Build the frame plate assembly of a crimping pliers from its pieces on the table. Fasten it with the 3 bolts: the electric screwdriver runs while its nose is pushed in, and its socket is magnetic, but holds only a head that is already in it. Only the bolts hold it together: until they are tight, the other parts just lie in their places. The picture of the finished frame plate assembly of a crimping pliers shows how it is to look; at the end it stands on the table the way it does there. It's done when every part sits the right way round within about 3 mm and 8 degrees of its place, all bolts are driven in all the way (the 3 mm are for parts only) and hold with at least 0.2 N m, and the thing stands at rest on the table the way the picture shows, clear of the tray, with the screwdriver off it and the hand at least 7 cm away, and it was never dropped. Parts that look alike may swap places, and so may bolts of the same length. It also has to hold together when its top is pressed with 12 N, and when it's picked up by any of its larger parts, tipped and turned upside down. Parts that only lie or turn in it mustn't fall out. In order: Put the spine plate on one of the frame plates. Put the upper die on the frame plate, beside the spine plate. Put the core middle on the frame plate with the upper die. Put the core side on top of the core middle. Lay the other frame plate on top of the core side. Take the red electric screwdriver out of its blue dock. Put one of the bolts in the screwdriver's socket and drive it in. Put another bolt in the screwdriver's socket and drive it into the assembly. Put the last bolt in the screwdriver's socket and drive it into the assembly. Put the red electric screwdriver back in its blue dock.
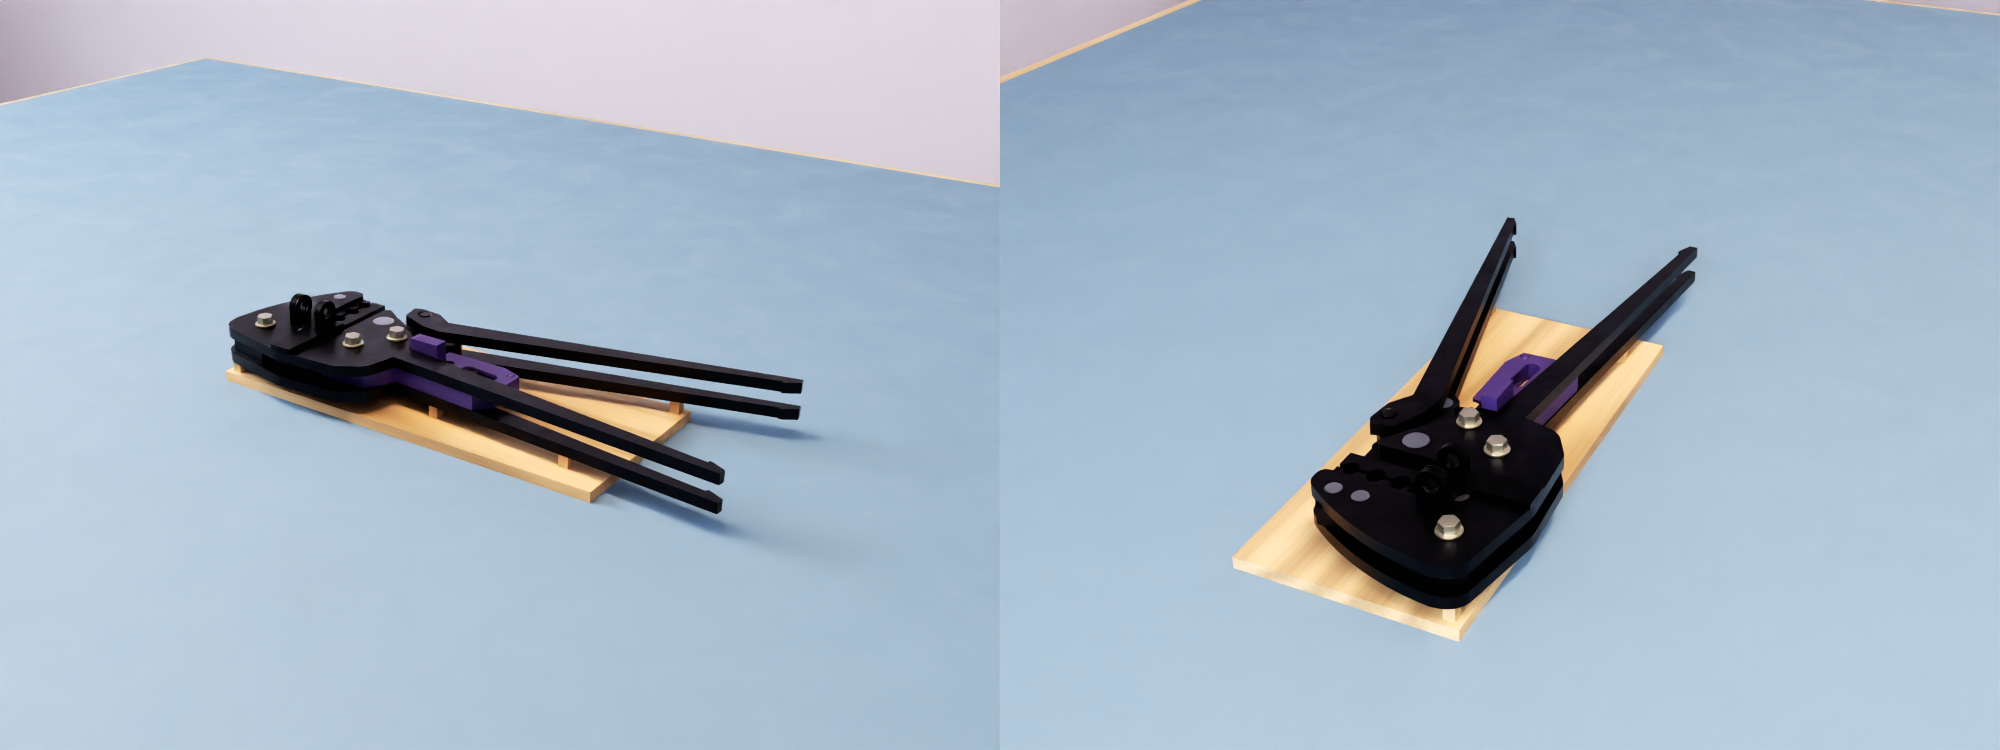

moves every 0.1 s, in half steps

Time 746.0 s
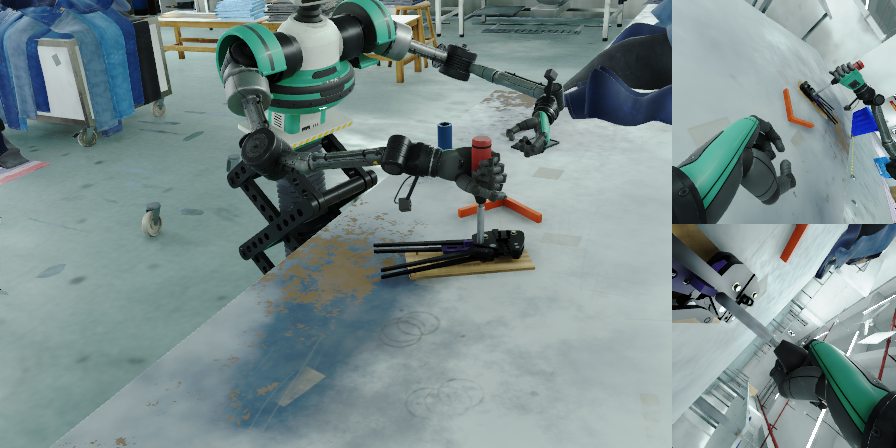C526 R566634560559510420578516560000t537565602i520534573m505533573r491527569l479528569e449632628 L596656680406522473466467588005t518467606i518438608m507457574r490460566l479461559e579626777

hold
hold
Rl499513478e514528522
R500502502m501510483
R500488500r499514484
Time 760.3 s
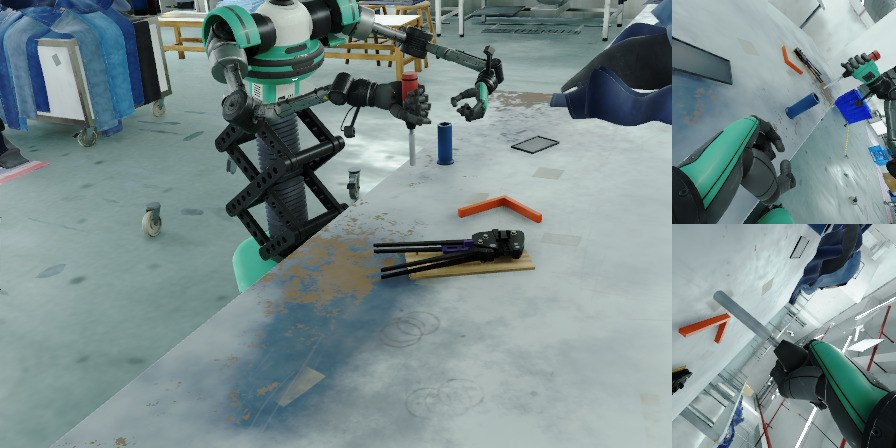C526 R541621643558510419579517559000t537565601i520534573m505532573r491527568l479527568e427630713 L573657762406522474468467589005t518467606i518438608m507457574r490460566l479461559e557626860

hold
Rl498513478
hold
Rr499513485
hold
Rl499513478
hold
Rr498513485
Ri502511480
hold
R501494506
R508488517502496500500
R518482534502494500500t497505498r499514485
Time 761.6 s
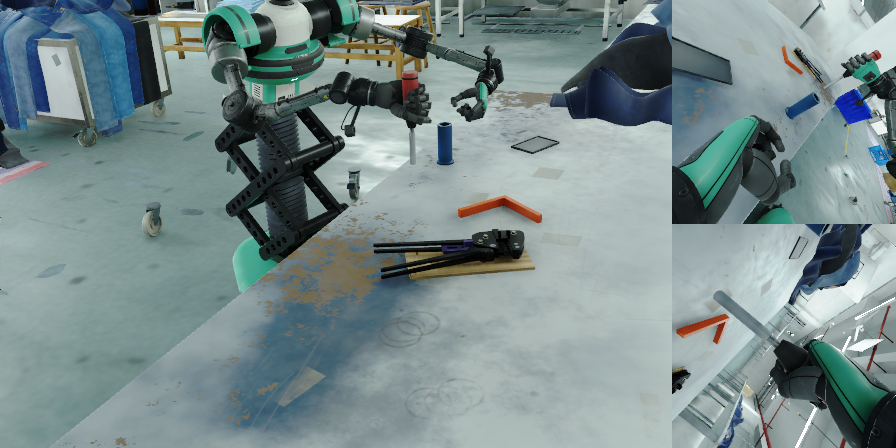C526 R541621645559510420579517560000t537565601i519534573m505533573r491528569l479527568e427630713 L573657762406522474468467589005t518467606i518438608m507457574r490460566l479461559e557626860

R528474552500490502500m501510483
R537470567500488502500
R541468577502486500500
R543468581502486500500m500510483
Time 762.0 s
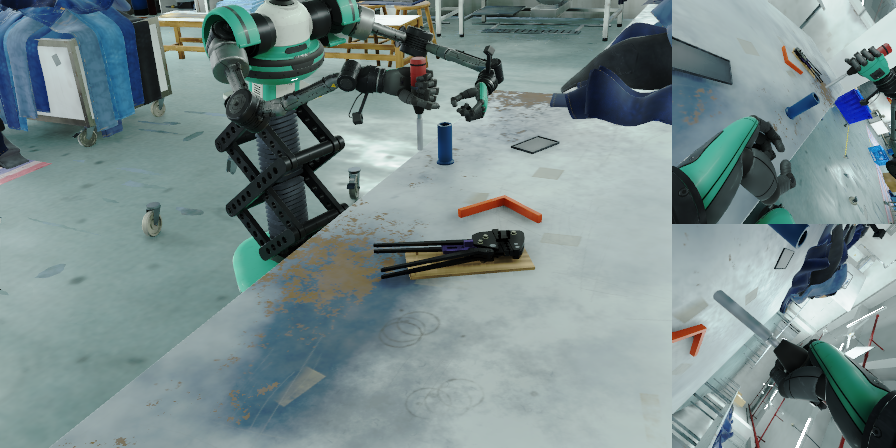C526 R549615658565510425574517566000t537565602i519534573m506533573r492528569l479527568e430630713 L573657762406522474468467589005t518467606i518438608m507457574r490460566l479461559e557626860

R543468581500484502500l498513478
R543470581500484502500
R541472579502484500500t496506496
R541472581502484500500r498514486
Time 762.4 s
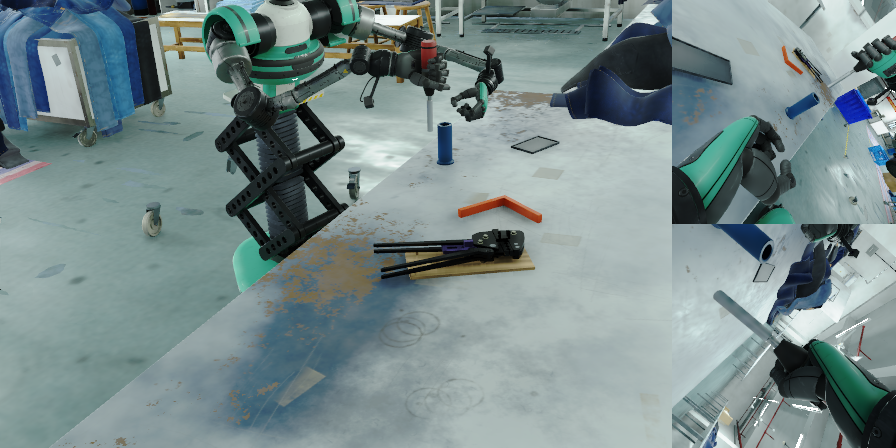C526 R559610675573510432566517573000t537565602i519534573m506533573r492528569l479527568e435629715 L573657762406522474468467589005t518467606i518438608m507457574r490460566l479461559e557626860

R543472581500484502500
R543478579500484502500
R541484577500486502500
R536492569502488500500
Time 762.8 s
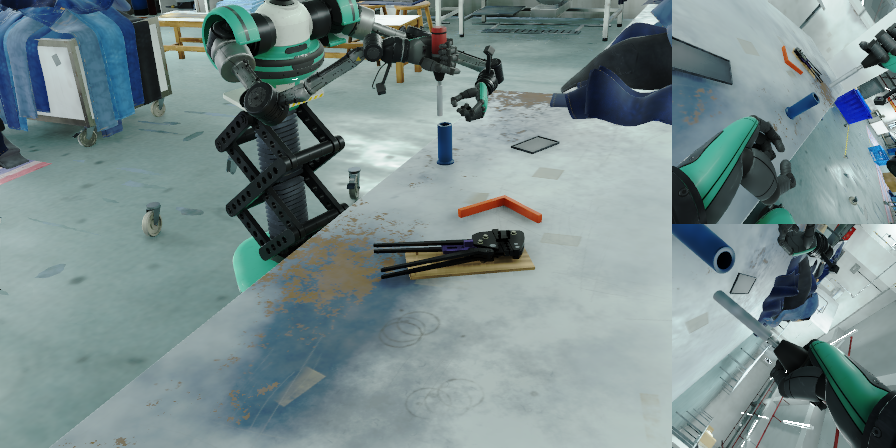C526 R568605692580510441557518580000t536565601i519534573m506533573r491528569l479527568e442628717 L573657762406522474468467589005t518467606i518438608m507457574r490460566l479461559e557626860

R530504556502488500500
R520516537
R508526517
R499524506500498502500l499513478
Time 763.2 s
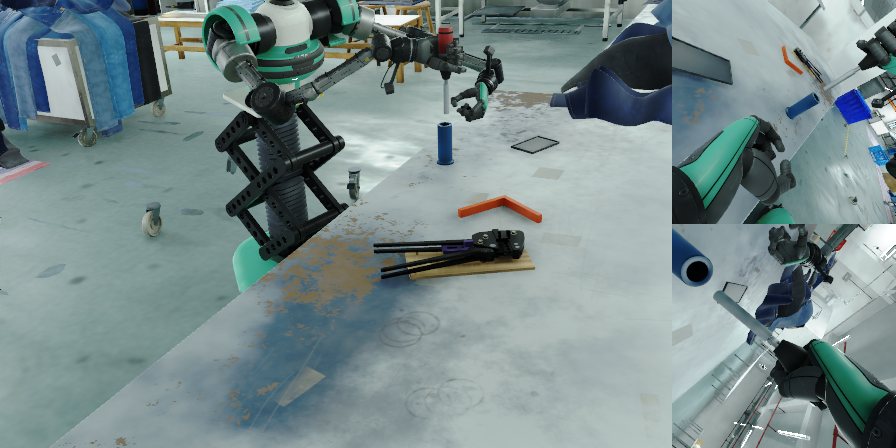C526 R573609701583510445553518583000t536565601i519534573m506533573r491528569l479527568e445629720 L573657762406522474468467589005t518467606i518438608m507457574r490460566l479461559e557626860

R496512502m499510483
hold
Rt497505497
R500496500
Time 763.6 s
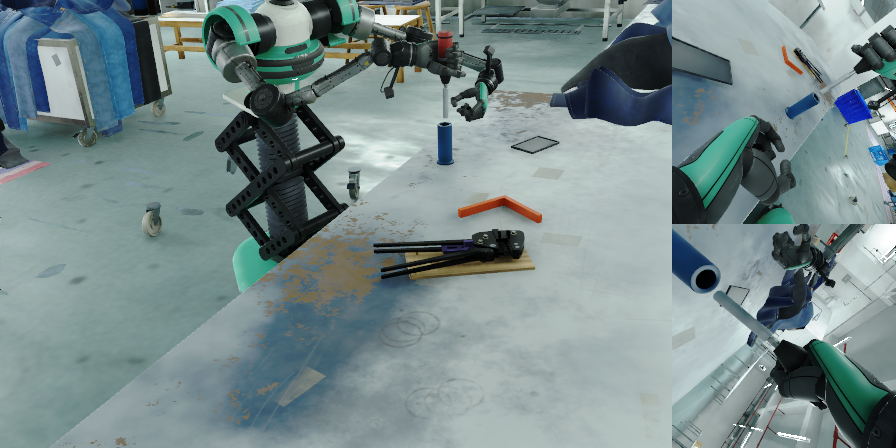C526 R573611701583510445552518583000t536565601i519534573m505533573r491528569l479528568e445630720 L573657762406522474468467589005t518467606i518438608m507457574r490460566l479461559e557626860

Rm500510483
hold
Ri503511480
hold
hold
hold
hold
Rt498505497r498513485
Rl498513478
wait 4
Rl499513478
hold
Rm501510483
hold
Rt497506497
hold
R498502502m500510483
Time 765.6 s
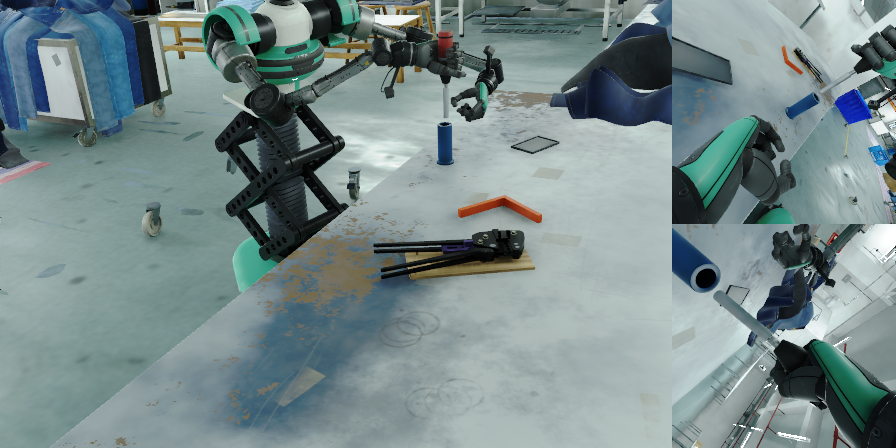C526 R573611701583510445552518583000t537565602i520534573m506533573r491528569l479528568e445630720 L573657762406522474468467589005t518467606i518438608m507457574r490460566l479461559e557626860

R493512505502502500500
R491526507502502498500
R493544505
R498554504502500500500
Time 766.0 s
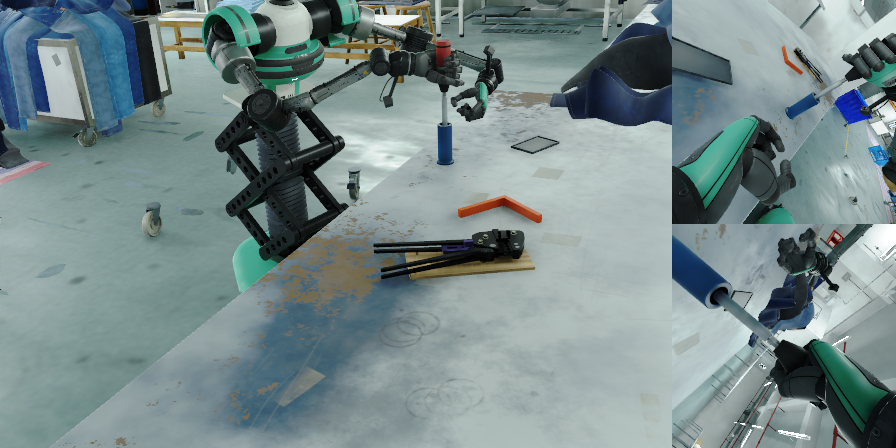C526 R572618702583509445553517583000t537565602i520534573m506533573r491528569l479528568e442633721 L573657762406522474468467589005t518467606i518438608m507457574r490460566l479461559e557626860

R498558500
R498558500r499514486
R498558498
R498556500t497506497l498513478
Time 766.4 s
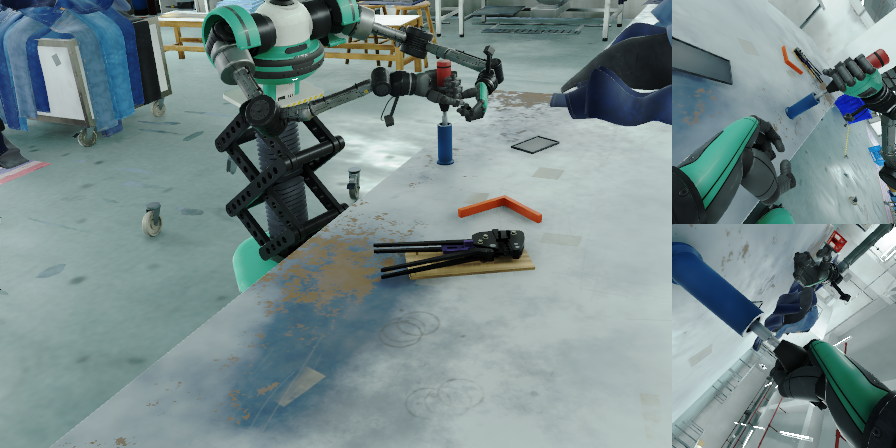C526 R572631702583509445553517583000t537565602i520534573m506533573r492528569l479528568e440638723 L573657762406522474468467589005t518467606i518438608m507457574r490460566l479461559e557626860

R498548500m499510483
R498538502
R500528502
R500518502
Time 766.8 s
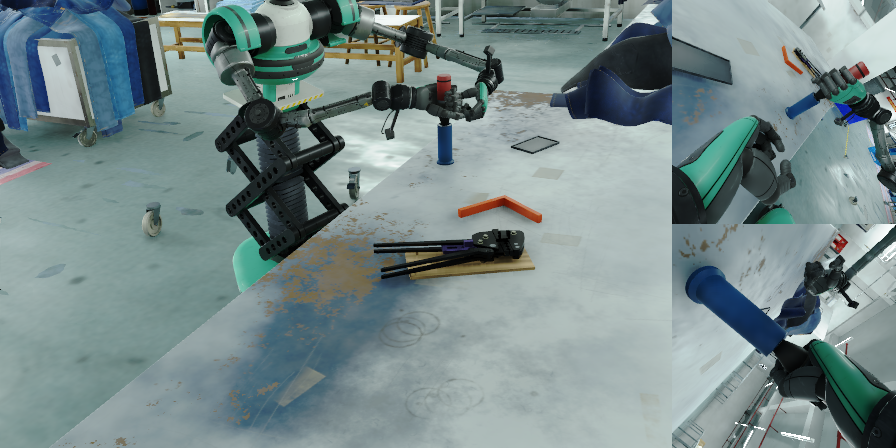C526 R572639702583509445553517583000t537565602i520534573m505533573r492528569l479527568e439641725 L573657762406522474468467589005t518467606i518438608m507457574r490460566l479461559e557626860

R500512502
R498508502i502511480
R498504502
R500500502m500510483
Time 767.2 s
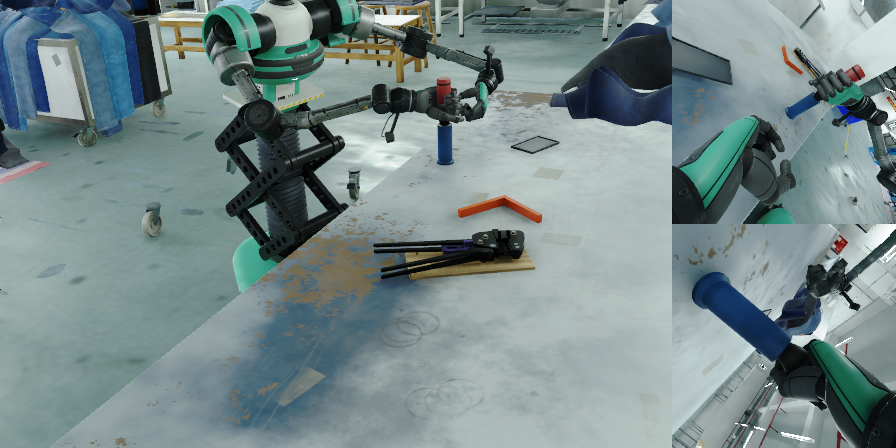C526 R571641702583509445553517583000t537565602i519534573m505533573r492528569l479527568e438641725 L573657762406522474468467589005t518467606i518438608m507457574r490460566l479461559e557626860

hold
Rr498513485l499513478
hold
R500498502500500500500t498499501i501504495m500505493r499507492l500507489
Rt498490509i501502514m500504502r499506495l499506490
Rt493470521i502517541m500515528r499507513l499504500
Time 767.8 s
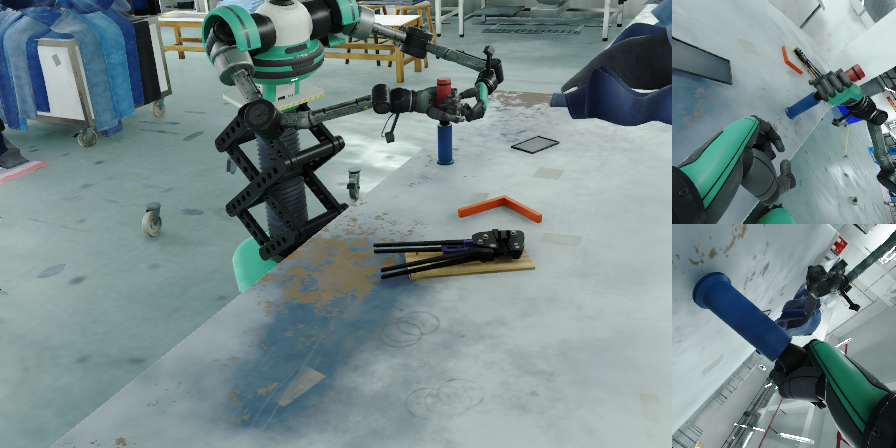C526 R571641702583509445553517583000t537561605i520535577m505534576r491529571l478530570e438641725 L573657762406522474468467589005t518467606i518438608m507457574r490460566l479461559e557626860

Rt490445522i503552551m499541547r497532545l498513525
Rt483441512i503563536m499560544r496564550l495545538
Rt486457502i500549510m499553524r497569534l493570526
Rt488474496i498523498m500534505r500542508l496560506
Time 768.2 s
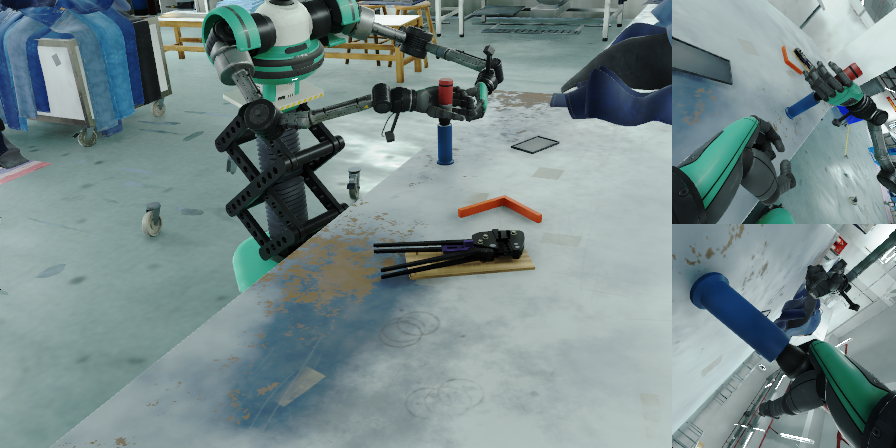C526 R572640702583509445553517583077t521500626i523595627m504590626r487586624l471572610e438641725 L573656762406522474468467589005t518467606i518438608m507457574r490460566l479461559e557626860

Rt494487497i498509498m500516500r501515499l501528495
Ri500506498m500508499r500508498l501508496
Rt499501500i500502499m500502499r500505499l501501499
R492500503t499505501i500499500m500501499r500501499
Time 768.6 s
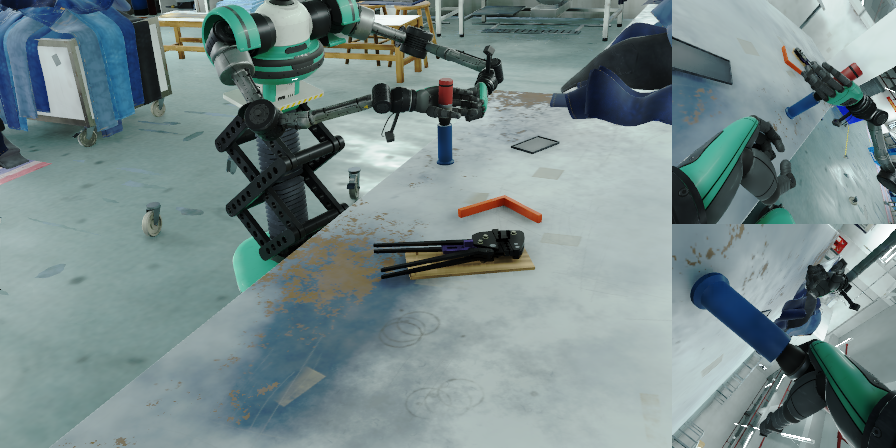C526 R572641702583509445553517583096t515488623i521604625m504605626r488604622l472600604e438641725 L573656762406522474468467589005t518467606i518438608m507457574r490460566l479461559e557626860

R477498509t500510503i500497501m500498500
R457496523t500501501i500502500m500497500e459526505
R442492536t500498500
R428488544
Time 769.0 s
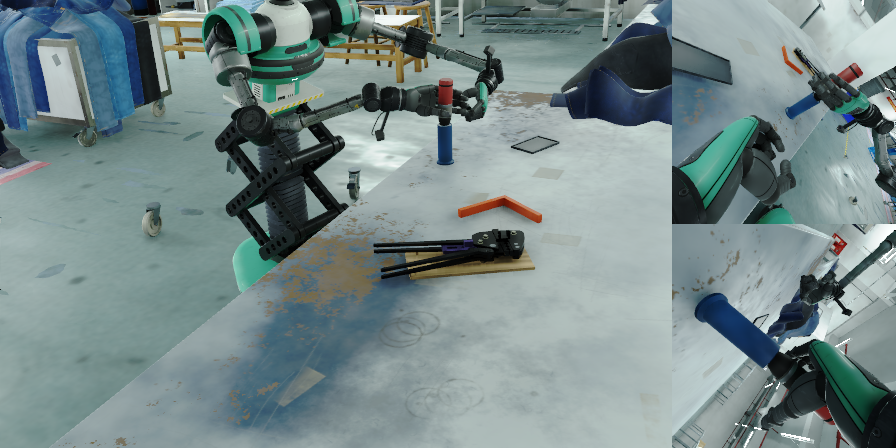C526 R563640707583509445553517583094t515493625i521600626m504603625r488602622l473599605e431646726 L573657762406522474468467589005t518467606i518438608m507457574r490460566l479461559e557626860

R420484549
R424476550
R434464545e450522514
R450460534
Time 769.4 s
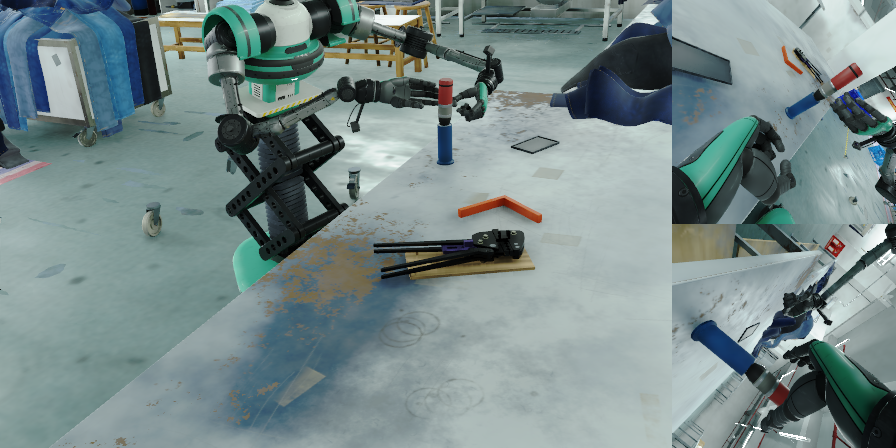C526 R548635716583509445553517583095t515491624i521600626m504602625r488602622l473599605e417651728 L573656762406522474468467589005t518467606i518438608m507457574r490460566l479461559e557626860

R467464522
R483474510
R494488503
hold
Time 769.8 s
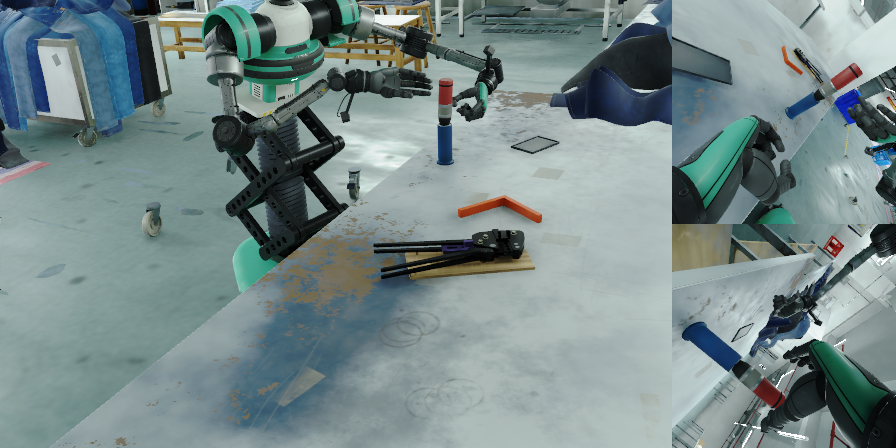C526 R543630719583509445553517583095t515491624i521600626m504602625r488602622l473599605e415652728 L573656762406522474468467589005t518467606i518438608m507457574r490460566l479461559e557626860

hold
hold
hold
hold
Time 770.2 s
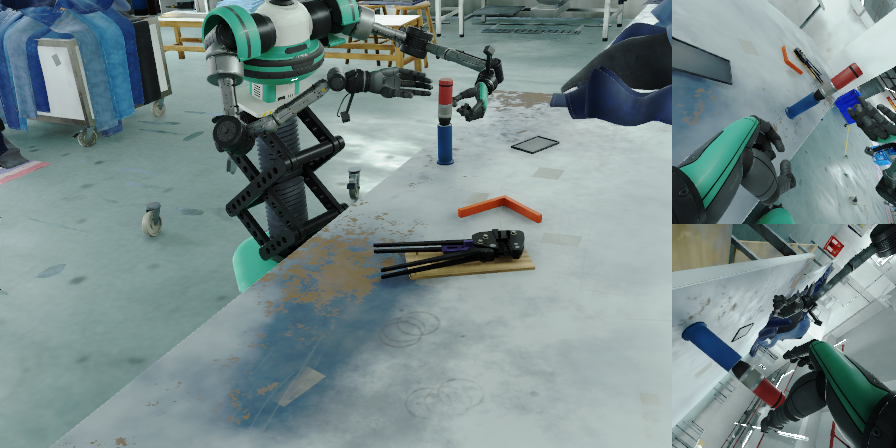C526 R543630719583509445553517583095t515491624i521600626m504602625r488602622l473599605e415652728 L573656762406522474468467589005t518467606i518438608m507457574r490460566l479461559e557626860

hold
hold
hold
hold
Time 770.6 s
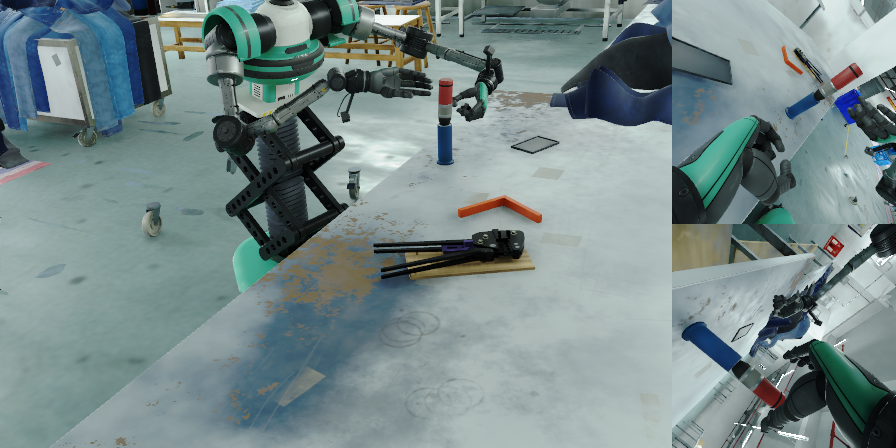C526 R543630719583509445553517583095t515491624i521600626m504602625r488602622l473599605e415652728 L573656762406522474468467589005t518467606i518438608m507457574r490460566l479461559e557626860

done
